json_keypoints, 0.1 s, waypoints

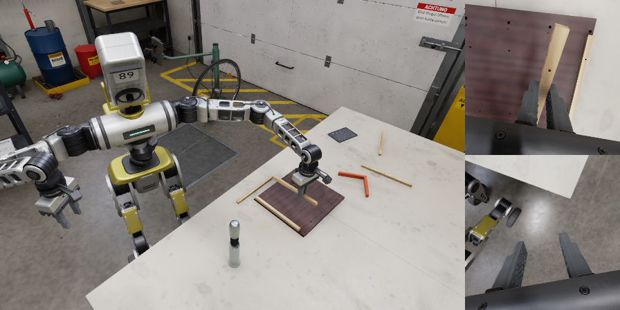R 335 -285 304, 0 3 -100, 75 -66 -2, 44. L 477 521 122, -1 0 -100, 10 -99 0, 11. Base. Camera 1066 -143 1011, -67 38 -63, 49 87 0
{"right": {"points": [334.3, -288.6, 423.6, 310.7, -264.3, 304.2, 358.3, -306.4, 303.1]}, "left": {"points": [477.8, 520.7, 242.2, 478.9, 505.0, 122.2, 475.6, 536.1, 122.2]}, "base": [0.0, 0.0, 0.000]}

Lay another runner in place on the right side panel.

{"right": {"points": [331.2, -290.6, 423.9, 307.1, -268.9, 304.1, 355.3, -310.5, 303.8]}, "left": {"points": [482.8, 531.2, 236.9, 484.1, 521.3, 116.9, 480.4, 541.3, 116.9]}}
